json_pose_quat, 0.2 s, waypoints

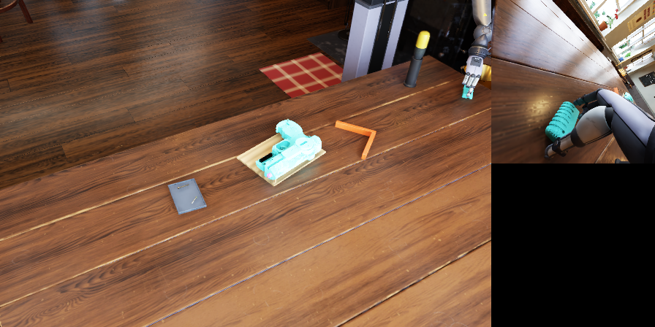R 609 -239 18, 3 -6 -100, 58 -81 6, 57, tips 13 -8 104, 12 85 105, 6 37 62, -8 34 55. Base. Camera 1388 -1652 884, -64 38 -67, 50 86 1
{"arm": {"position": [0.609, -0.239, 0.018], "rotation": [0.031, 0.952, 0.304, 0.004], "gripper": 0.057, "thumb": [0.013, -0.008, 0.104], "index": [0.012, 0.085, 0.105], "middle": [0.006, 0.037, 0.062], "ring": [-0.008, 0.034, 0.055]}, "base": [0.000, 0.000, 0.000]}

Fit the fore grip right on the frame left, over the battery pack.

{"arm": {"position": [0.609, -0.239, 0.016], "thumb": [0.012, -0.008, 0.104], "index": [0.012, 0.087, 0.104]}}
